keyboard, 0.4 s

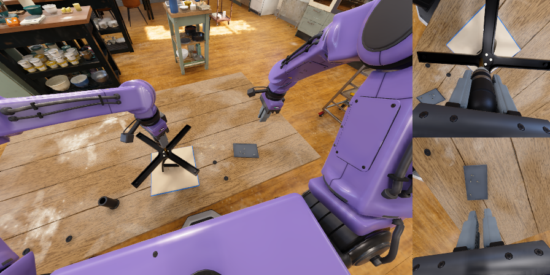R 256 468 427, -1 100 1, -10 -1 100, 13. L -174 441 285, 0 100 1, -77 -1 64, 34. Base. Camera 750, 0 83 56, 100 0 0

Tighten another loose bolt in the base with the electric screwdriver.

L> f2 x10
